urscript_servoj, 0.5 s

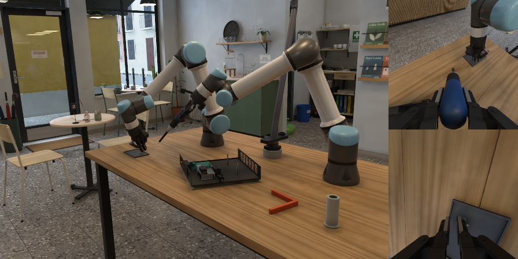R joints -27 18 115 114 102 -124, 487 -543 42, -38 -4 -92, 91 14 -38, 12. L joints 53 23 96 163 93 15, 410 -251 259, 46 -53 -72, -64 -75 14, 32. Camera 1422 1109 567, -61 -76 -22, -78 63 -3
servoj([-0.4699, 0.3187, 2.0101, 1.9957, 1.7815, -2.1586]) # right
rq_move(219) # right
servoj([0.9283, 0.4039, 1.6792, 2.8482, 1.6217, 0.2597]) # left
rq_move(159) # left

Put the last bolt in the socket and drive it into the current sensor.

servoj([-0.5531, 0.1893, 2.2410, 2.3966, 1.6015, -2.6321]) # right
servoj([0.9287, 0.4027, 1.6810, 2.8524, 1.6224, 0.2597]) # left
rq_move(255) # left
